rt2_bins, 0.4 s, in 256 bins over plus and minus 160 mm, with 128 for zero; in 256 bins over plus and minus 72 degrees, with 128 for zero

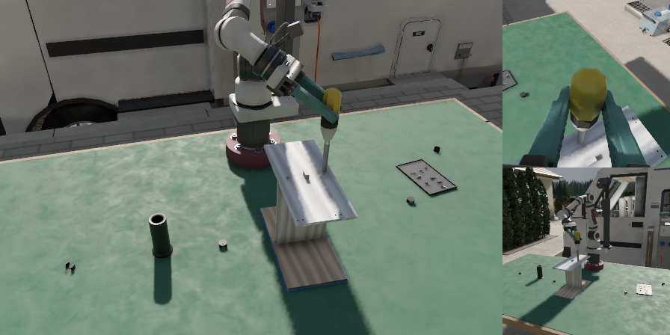R 406 47 348, 49 69 -53, 81 -58 0, 33. Camera 1079 -308 745, -78 22 -58, 27 96 0

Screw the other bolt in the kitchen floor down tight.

0 128 129 131 128 128 128 254
